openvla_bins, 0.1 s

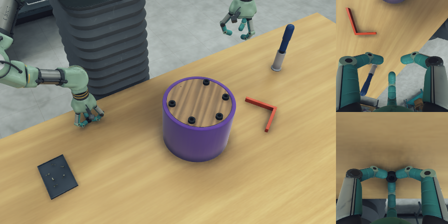R -321 35 1252, -1 65 76, -100 1 -1, 20, tips 0 -19 131, 16 8 132, -15 8 131. L 261 -291 1159, -1 65 76, -100 0 -1, 42, tips 0 29 133, 25 -14 132, -25 -15 133. Base. Camera 973, 0 -65 -76

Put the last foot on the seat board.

128 128 128 128 128 128 9 128 128 128 128 128 128 128 128 128 128 128 128 128 128 128 75 128 128 128 128 128 128 128 128 128 128 128 128
